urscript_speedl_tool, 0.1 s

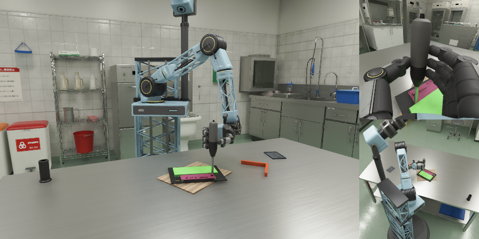R 149 273 1019, -48 0 -88, -88 -2 48, 31, tips 0 -28 175, 30 26 177, 0 26 177, -30 25 177. Base. Camera 444, 0 17 98, 100 0 0

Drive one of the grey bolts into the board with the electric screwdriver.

speedl(in_tool([0.000, 0.000, 0.000, 0.00, 0.00, 0.00]), a=5)
rq_move(228)
set_thumb([0.000, 0.000, 0.000])
set_index([0.000, 0.000, 0.000])
set_middle([0.000, 0.000, 0.000])
set_ring([0.000, 0.000, 0.000])
set_base([0.000, 0.000, 0.00])
